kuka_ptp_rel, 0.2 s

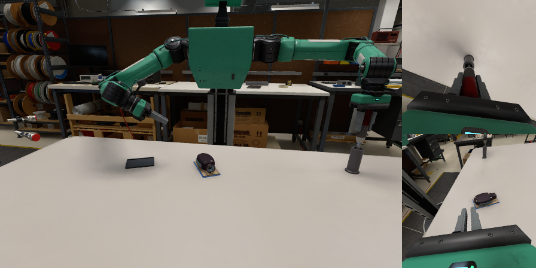R joints 42 51 -49 99 -62 79 -77, 508 -179 943, -29 80 -53, 94 34 0, 10. L joints 67 88 -77 105 -94 80 -148, 461 559 939, 0 0 -100, 26 -97 0, 30. Torso joints 664. Base. Camera 1291 103 1170, -93 -16 -33, -17 99 0

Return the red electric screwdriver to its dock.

R: GRIP(9.8)
L: PTP_REL {A1 -0.32, A2 -0.09, A3 -0.17, A4 -0.04, A5 -0.18, A6 -0.46, A7 0.08}
L: GRIP(0.0)
